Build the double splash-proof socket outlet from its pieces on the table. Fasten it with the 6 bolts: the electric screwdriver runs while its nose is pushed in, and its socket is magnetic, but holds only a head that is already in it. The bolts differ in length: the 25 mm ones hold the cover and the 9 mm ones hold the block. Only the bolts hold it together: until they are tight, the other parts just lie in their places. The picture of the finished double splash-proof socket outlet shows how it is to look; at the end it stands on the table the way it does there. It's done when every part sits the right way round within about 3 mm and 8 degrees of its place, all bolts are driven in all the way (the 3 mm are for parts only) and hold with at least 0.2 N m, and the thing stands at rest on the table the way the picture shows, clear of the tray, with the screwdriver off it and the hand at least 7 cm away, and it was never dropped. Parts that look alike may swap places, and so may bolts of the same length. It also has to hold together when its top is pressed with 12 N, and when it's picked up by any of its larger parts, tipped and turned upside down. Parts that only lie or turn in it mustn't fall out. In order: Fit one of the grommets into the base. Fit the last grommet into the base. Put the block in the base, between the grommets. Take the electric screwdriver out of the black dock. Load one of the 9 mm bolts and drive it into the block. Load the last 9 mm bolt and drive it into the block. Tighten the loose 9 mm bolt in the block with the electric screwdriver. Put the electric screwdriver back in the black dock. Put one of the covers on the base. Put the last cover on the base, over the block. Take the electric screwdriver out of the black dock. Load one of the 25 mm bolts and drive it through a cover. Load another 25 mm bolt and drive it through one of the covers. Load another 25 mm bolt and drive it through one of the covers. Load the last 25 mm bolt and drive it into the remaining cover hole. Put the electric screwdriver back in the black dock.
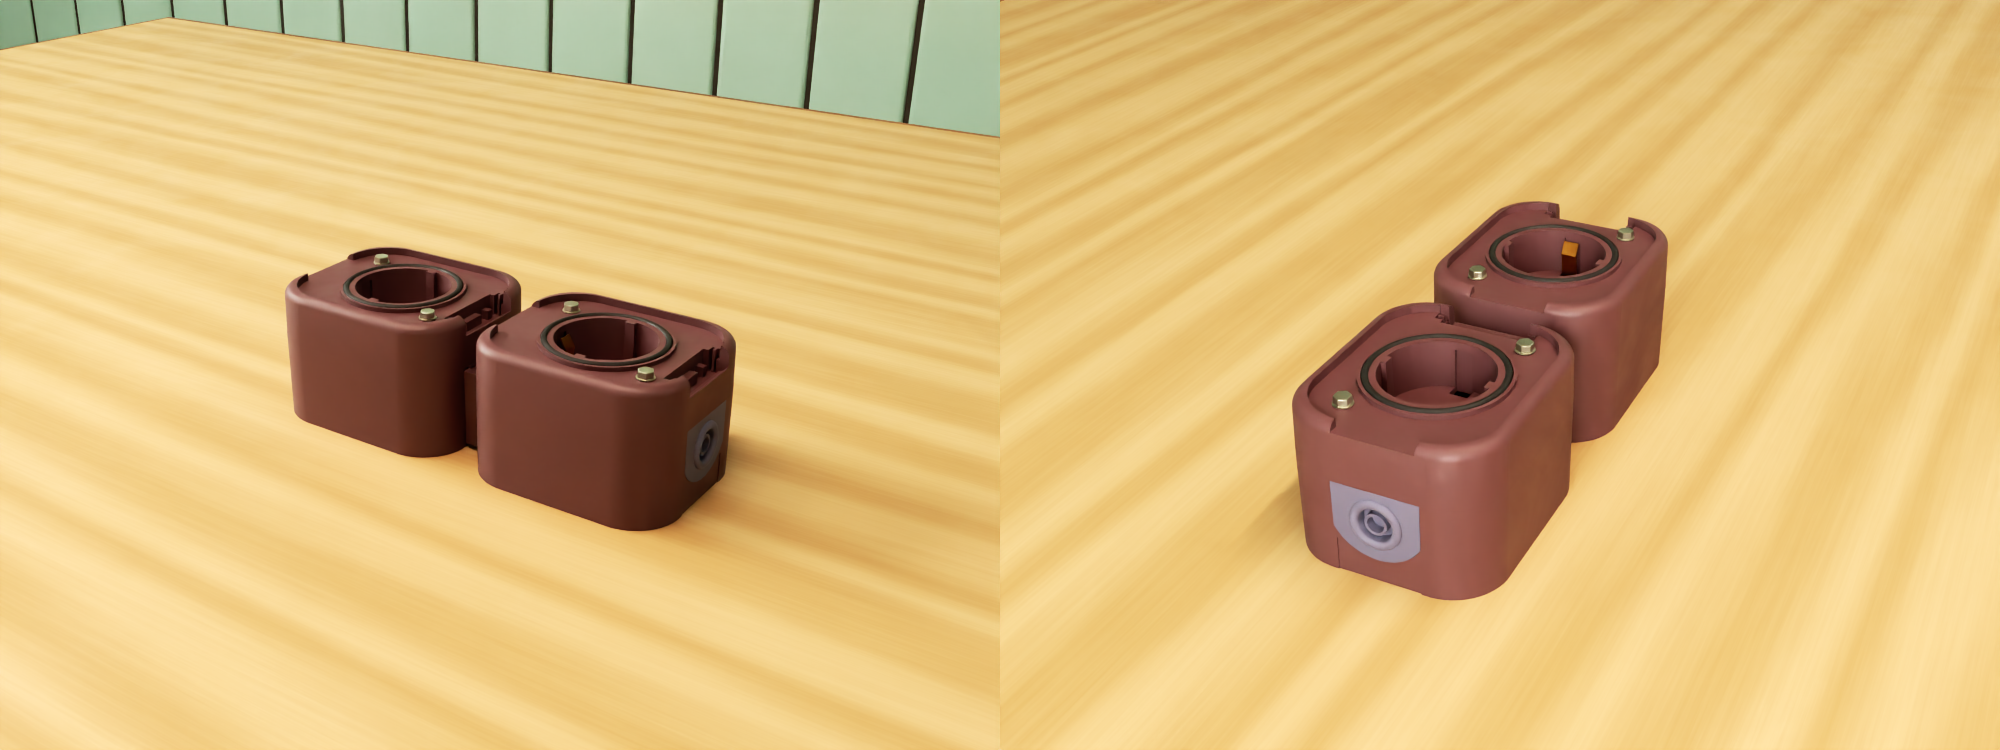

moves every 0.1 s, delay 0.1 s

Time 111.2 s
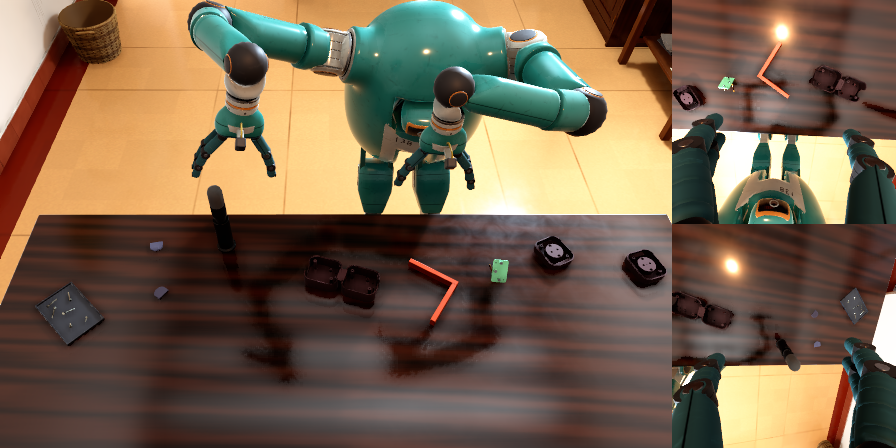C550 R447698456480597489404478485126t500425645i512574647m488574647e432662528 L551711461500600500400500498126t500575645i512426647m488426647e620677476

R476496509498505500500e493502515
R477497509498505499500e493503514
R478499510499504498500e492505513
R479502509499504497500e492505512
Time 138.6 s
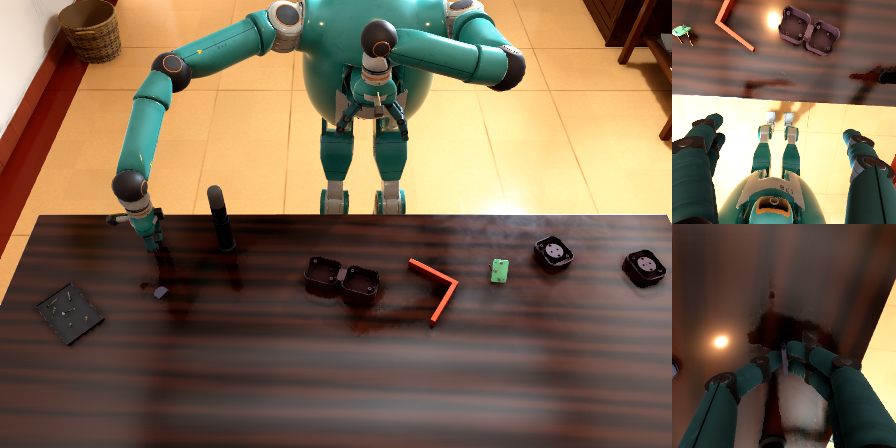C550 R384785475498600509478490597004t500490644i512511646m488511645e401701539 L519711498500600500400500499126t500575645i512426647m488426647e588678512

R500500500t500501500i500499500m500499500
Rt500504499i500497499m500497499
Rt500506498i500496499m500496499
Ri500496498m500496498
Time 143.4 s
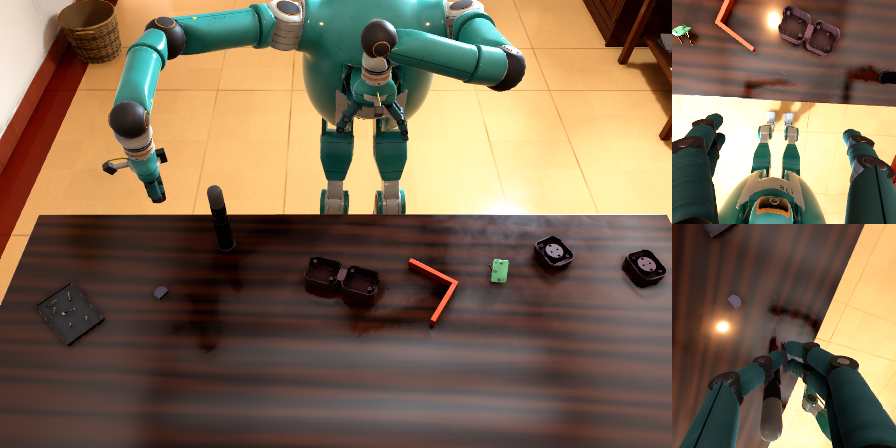C550 R399735473497600507461492592000t500492645i512509646m488509646e401682543 L519711498500600500400500499126t500575645i512426647m488426647e588678512

R538468493500489499500
R540473492500489499500
R544477491500489500500
R547482491500488500500
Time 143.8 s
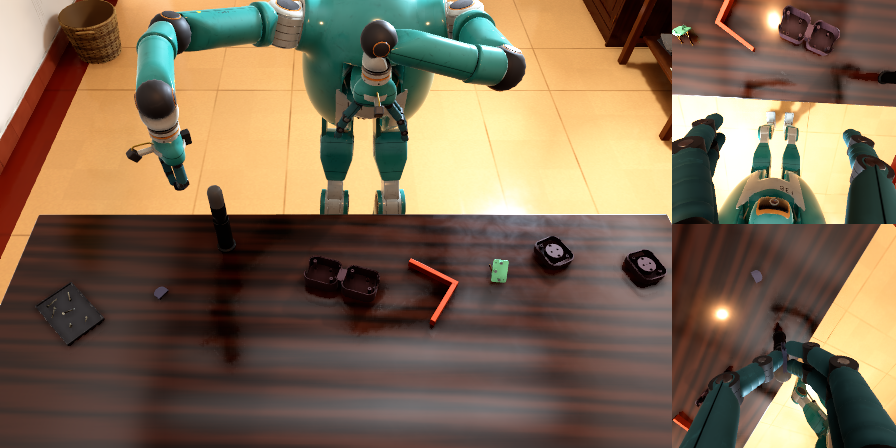C550 R416721469497600506447493584000t500492645i512509646m488509646e406676539 L519711498500600500400500499126t500575645i512426647m488426647e588678512

R548487491500488499500
R549493491500488499500
R549500491500488500500e521495484
R548507492500488500500i500496499 Le500501500
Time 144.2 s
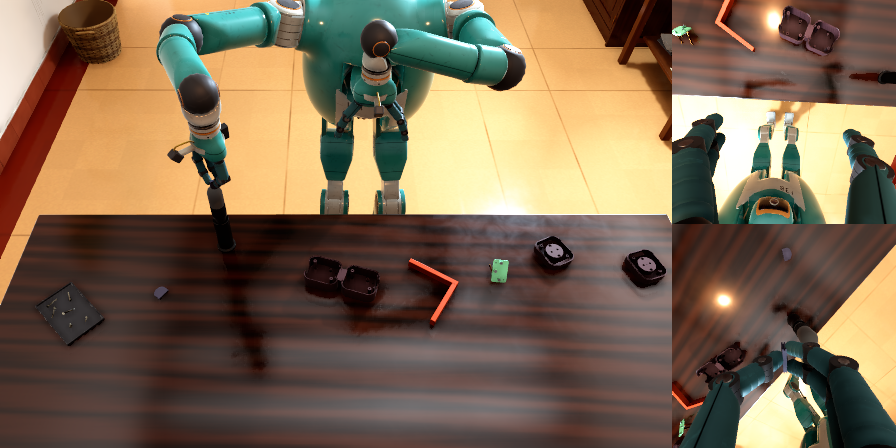C550 R437717465496600505432493573000t500492645i512509646m488509646e414674532 L519711498500600500400500499126t500575645i512426647m488426647e588678512

R547513492500488499500
R545521491500488499500
R542522491499489499500t500506497i500495498
R541529492499489500500e520509485
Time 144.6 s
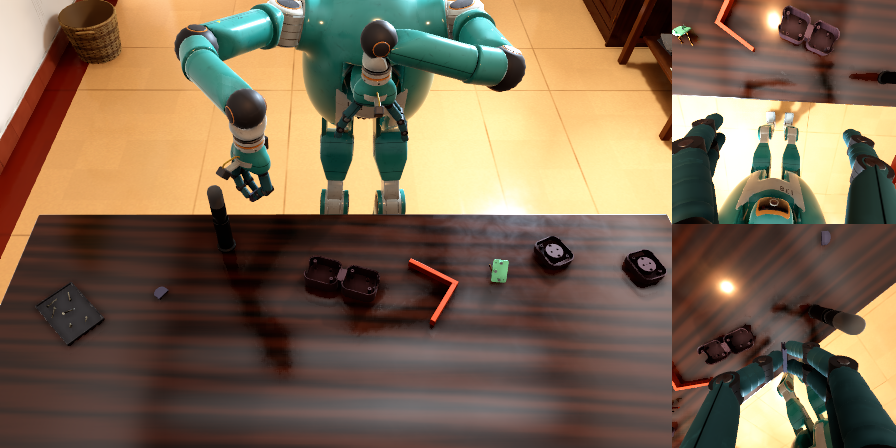C550 R458723461495600504420494559000t500492645i512509646m488509646e423675524 L519711498500600500400500499126t500575645i512426647m488426647e588678512

R537534492499489500500 Le500500500
R532539492500489500500e518517486
R527538493499489499500 Le501495502
R522550499501490500500e511526489
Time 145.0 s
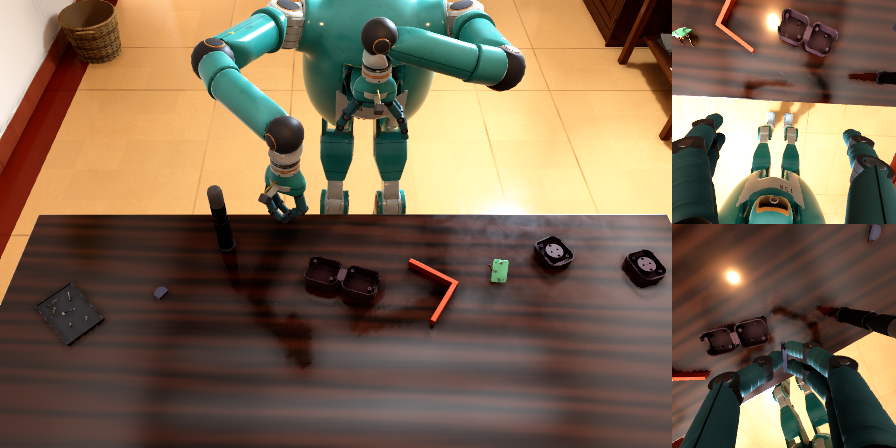C550 R473739458494600503411494545000t500492644i512509646m488509646e432679518 L519711498499600500400499499126t500575645i512426647m488426647e588678512

R519540497498491499500
R514554501500493500500
R510545498499494500500
R507545499500495500500
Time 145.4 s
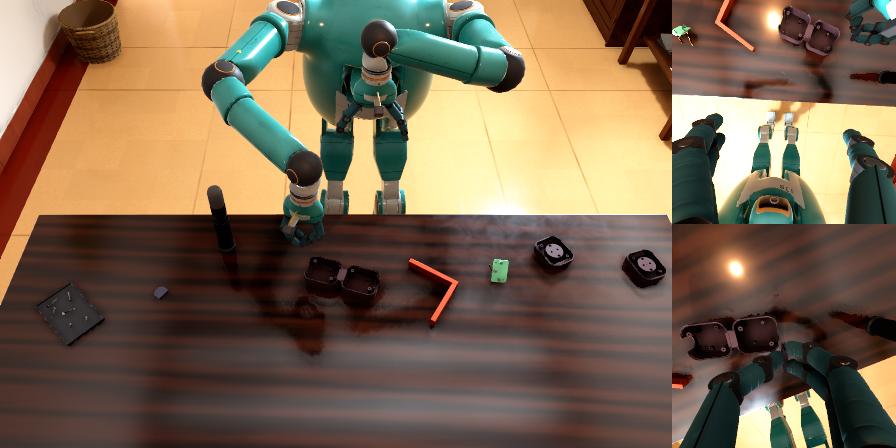C550 R481759457494600502406494534000t500492644i512509646m488509646e437690513 L519711498500600500400500499126t500575645i512426647m488426647e588679512

R505537500500497500500
R502524500500498500500
R501513500
hold
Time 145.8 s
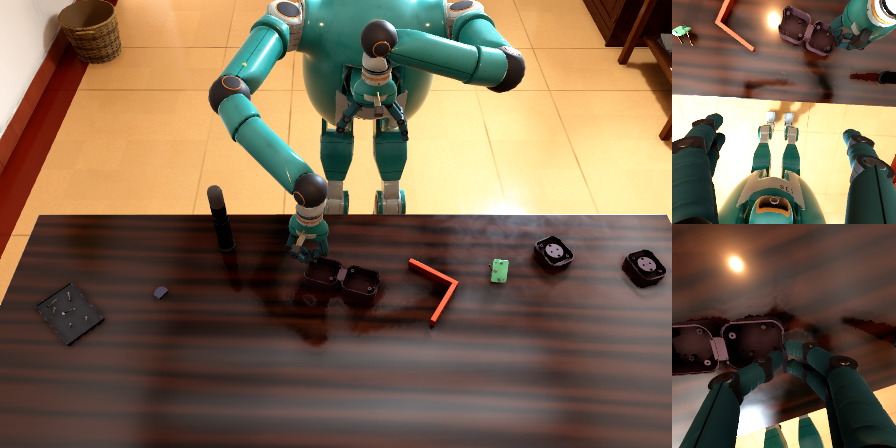C550 R483773457494600502405494529000t500492644i512509646m488509646e439698512 L519711498500600500400500499126t500575645i512426647m488426647e588679512

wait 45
Ri500495498
hold
hold
hold
hold
hold
hold
hold
hold
hold
hold
hold
hold
hold
hold
hold
hold
hold
hold
hold
hold
hold
hold
hold
hold
hold
hold
R500501500
R500504500503500501500
R500507499506500501500
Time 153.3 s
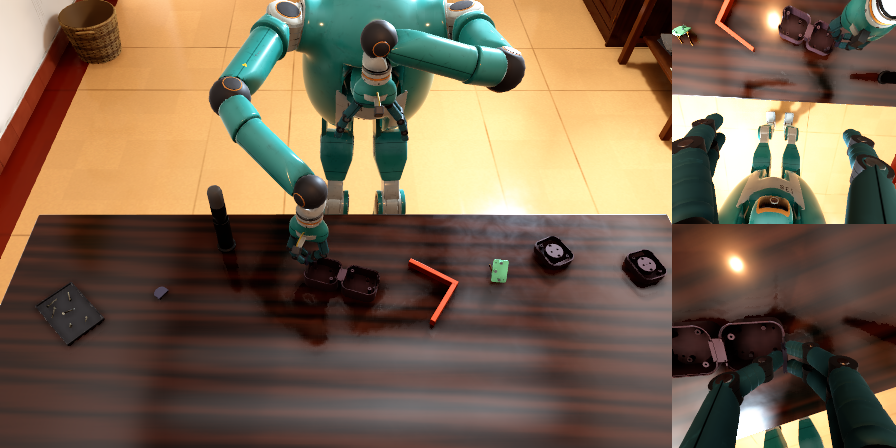C550 R483774457494600502405494529000t500492644i512509646m488509646e440699512 L519711498500600500400500499126t500575645i512426647m488426647e588679512

R500509499507500501500
R500508499506500501500
R500504500504500501500
R500501501
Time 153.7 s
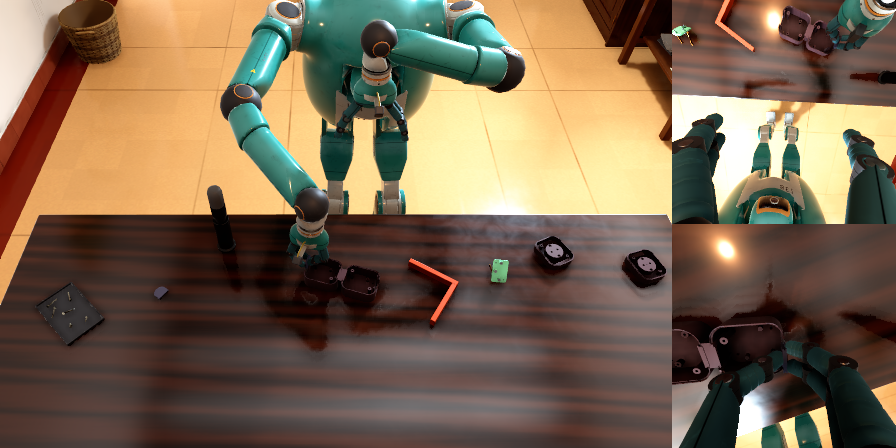C550 R483777456493599512405489529000t500492644i512509646m488509646e445703510 L519711498500600500400500499126t500575645i512426647m488426647e588679512

hold
hold
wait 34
Ri500494498
hold
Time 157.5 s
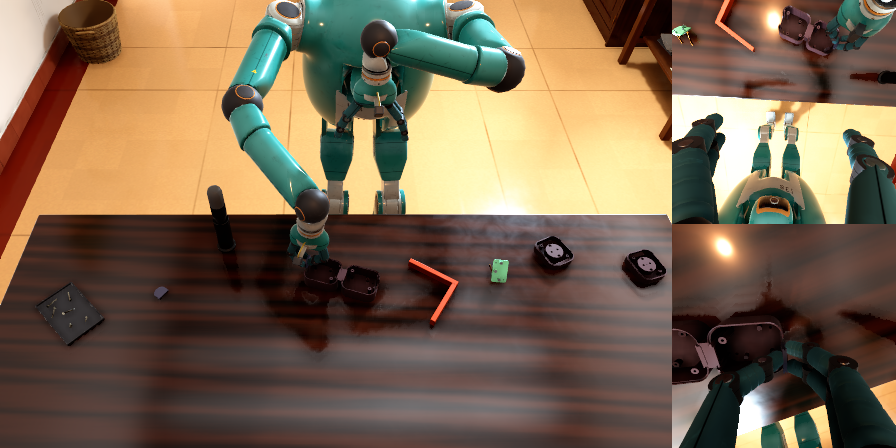C550 R483777457492599512405489529000t500492644i512509646m488509646e446703510 L519711498500600500400500499126t500575645i512426647m488426647e588679512

hold
Ri500495498
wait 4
R499501499
R499502499
R500503499
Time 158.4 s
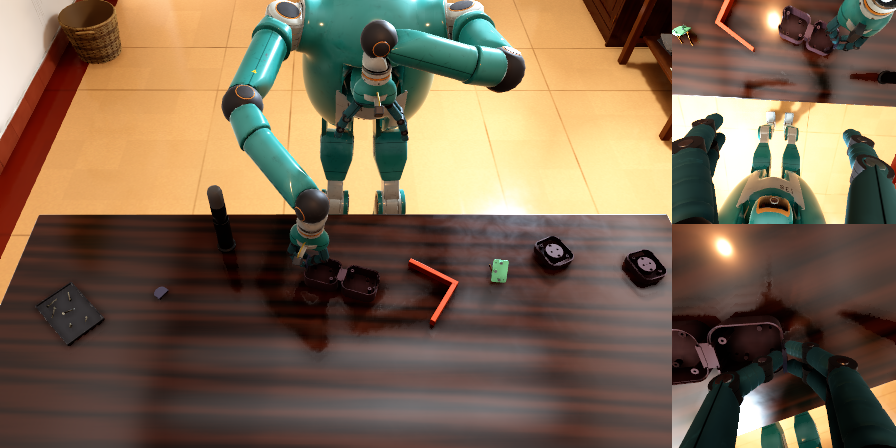C550 R482777457492599512405489529000t500492644i512509646m488509646e446703510 L519711498500600500400500499126t500575645i512426647m488426647e588679512

R500503500
hold
R500501500
R500502500
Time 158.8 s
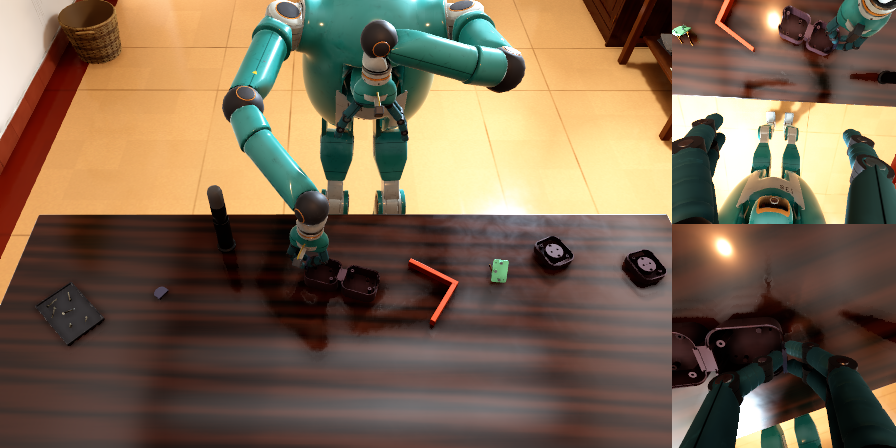C550 R482778456492599512405489528000t500492644i512509646m488509646e447704510 L519711498500600500400500499126t500575645i512426647m488426647e588679512

hold
R500502500
hold
R500501500
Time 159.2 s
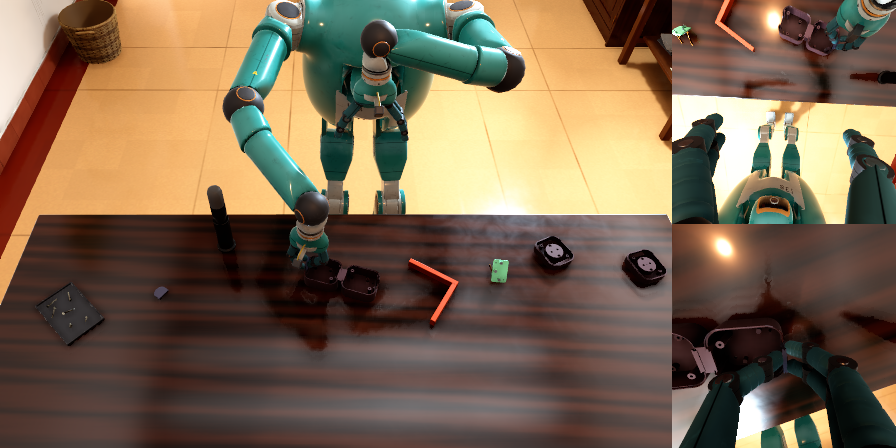C550 R482779456492599512405489529000t500492644i512509646m488509646e447704510 L519711498500600500400500499126t500575645i512426647m488426647e588679512

R500501500
R500502500
R500503500
R500503500
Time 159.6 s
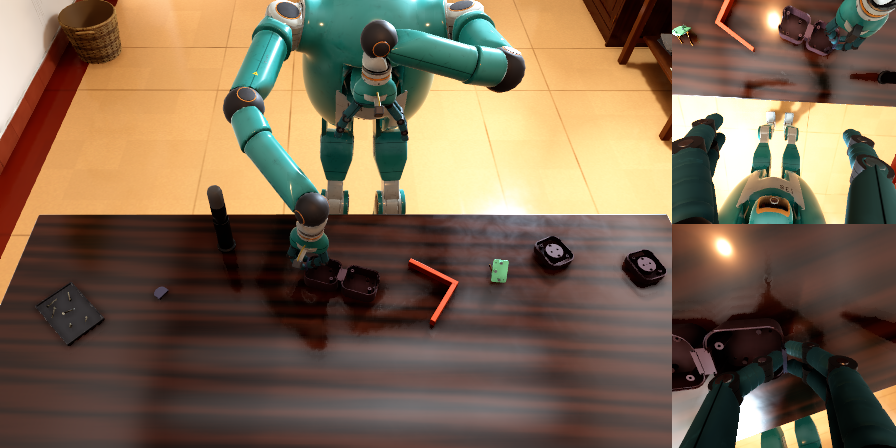C550 R482780456492599512405489528000t500492644i512509646m488509646e447704510 L519711498500600500400500499126t500575645i512426647m488426647e588679512

R500504500
R500505500
R499505500
R500504500
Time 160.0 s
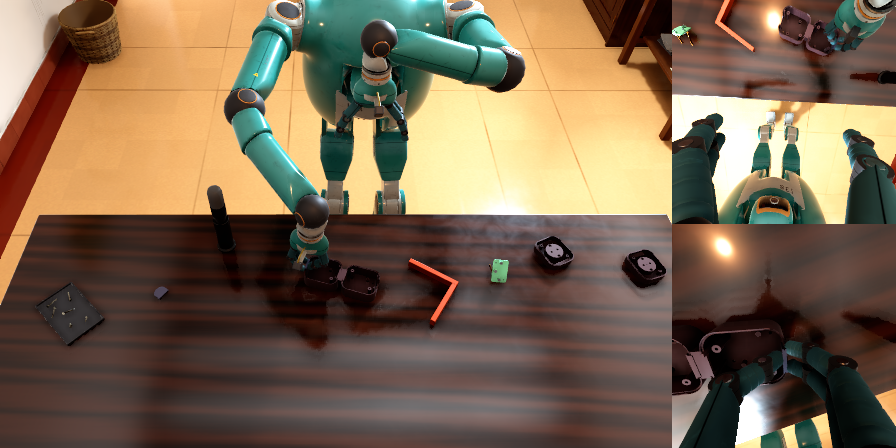C550 R482782456492599513405489528000t500492644i512509646m488509646e447705510 L519711498500600500400500499126t500575645i512426647m488426647e588679512

R500503500
R500502500
R500502500
hold
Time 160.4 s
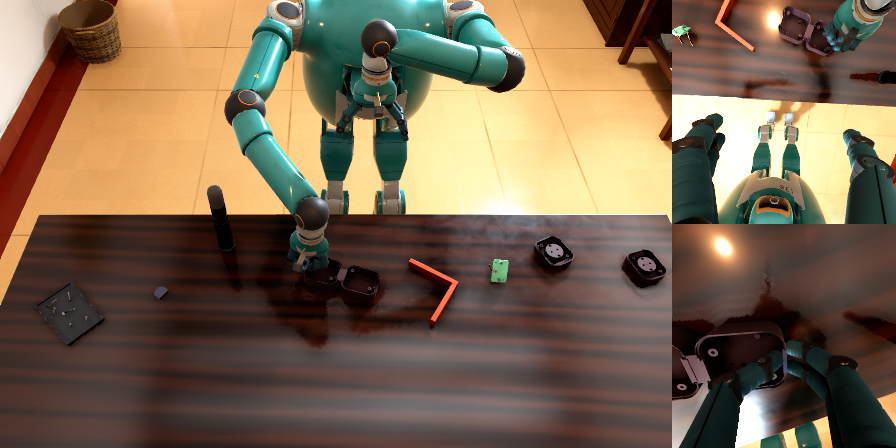C550 R482783456492599513405489528000t500492644i512509646m488509646e447706510 L519711498500600500400500499126t500575645i512426647m488426647e588679512

R501502500t500505498
hold
hold
hold
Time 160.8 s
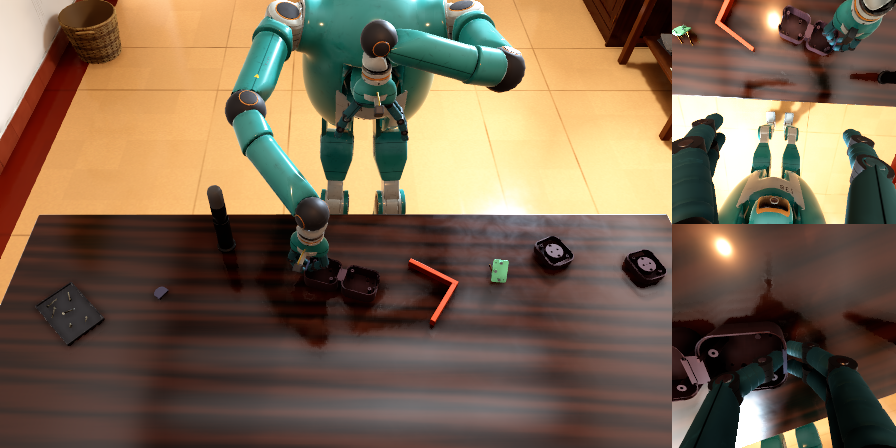C550 R482783456492599512405489529000t500492644i512509646m488509646e448706510 L519711498500600500400500499126t500575645i512426647m488426647e588679512

hold
hold
hold
hold
hold
hold
hold
hold
hold
hold
hold
hold
Rm500496499
hold
hold
hold
hold
hold
hold
hold
hold
hold
hold
hold
hold
hold
Rm500495498
hold
hold
hold
Ri500495498
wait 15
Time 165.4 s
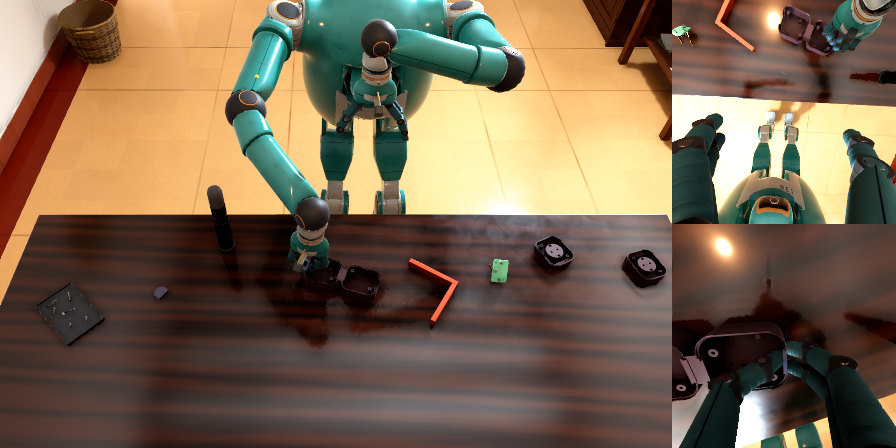C550 R482783456492599512405489529000t500492644i512508646m488509646e448706510 L519711498500600500400500499126t500575645i512426647m488426647e588679512

hold
Rt500503499i500497499m500498499
Rt500499500i500499500m500499500
Rt500498500i500502500m500501500
Rt500497500i500503500m500503500
Rt500496500i500504500m500504500
Ri500504500m500504500
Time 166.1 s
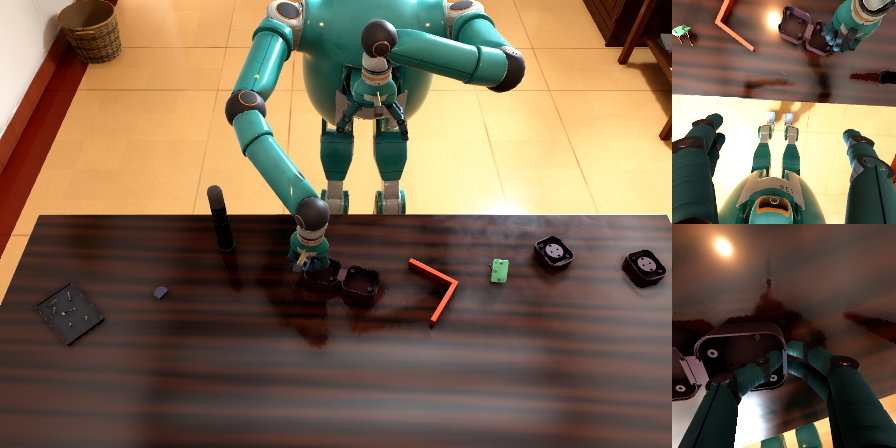C550 R482783456492599513405489529004t500489644i512510646m488511646e448706510 L519711498500600500400500499126t500575645i512426647m488426647e588679512

Rt500497500
Rt500497500i500503500m500502500
R500499500t500497501
R500497500
R499494500m500501501
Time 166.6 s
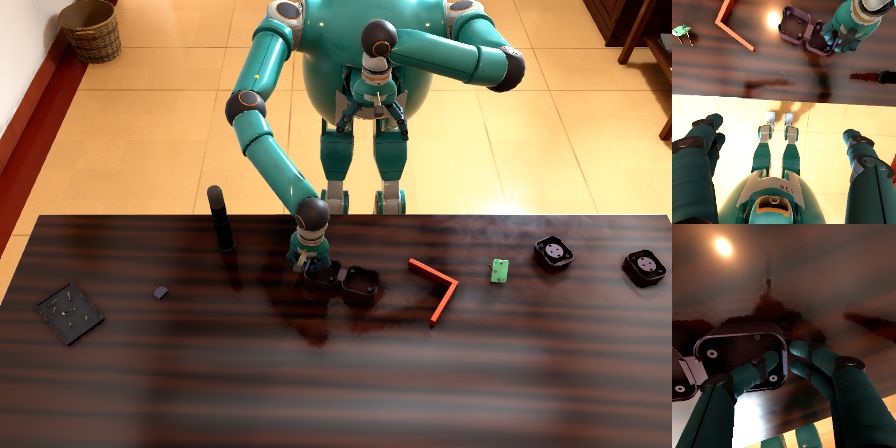C550 R482783456492599513405489528012t500485645i512514646m488514646e448706510 L519711498500600500400500499126t500575645i512426647m488426647e588679512

R499490501
R500484500
R501478500
R501476500
